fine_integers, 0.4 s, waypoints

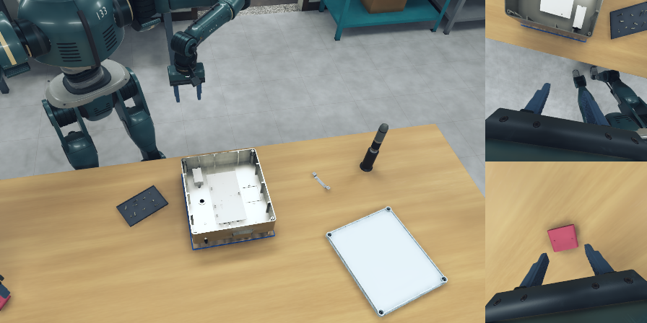R 482 -547 813, 0 0 -100, -85 -52 0, 69. L 325 213 1024, 0 0 -100, -42 -91 0, 60. Base. Camera 1222 -286 1978, -47 40 -79, 60 80 4
48196,-54685,81343,-27372,15400,29,6937,32454,21344,102364,-30665,6744,-44,5973,0,0,0

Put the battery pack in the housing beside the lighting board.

48493,-54739,79430,-27389,15392,-97,6937,32462,21339,102388,-30669,6745,-41,5973,7,6,-1
